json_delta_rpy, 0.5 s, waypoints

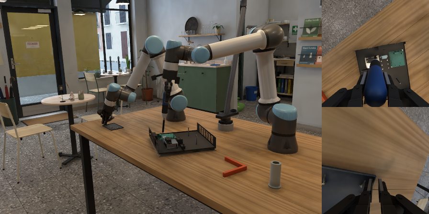R 535 -652 34, 14 -40 -91, 29 -86 42, 12. L 492 -3 285, 11 -11 -99, -61 -79 2, 32. Camera 1423 1109 567, -61 -76 -22, -78 63 -3

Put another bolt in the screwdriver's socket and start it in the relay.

{"right": {"position": {"x": -7.2, "y": 23.7, "z": -0.3}}, "left": {"position": {"x": -69.3, "y": -177.4, "z": -5.0}, "rotation": {"roll": -20.4, "pitch": -16.3, "yaw": 3.2}, "grip": 0.00}}
